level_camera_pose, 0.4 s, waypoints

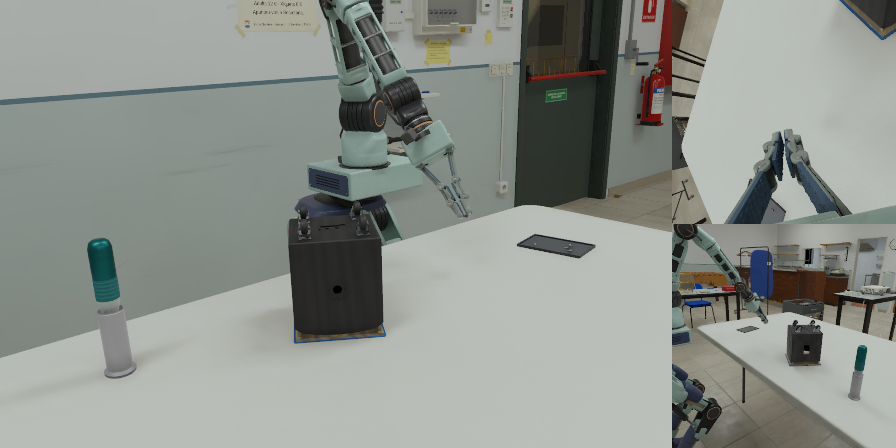R 245 314 1149, 37 79 -48, -87 48 12, 4. Base. Camera 1216, -1 28 96, 100 5 0
R561579537537579452413548512004 B500500500

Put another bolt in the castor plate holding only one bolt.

R538569525508561421408535518000
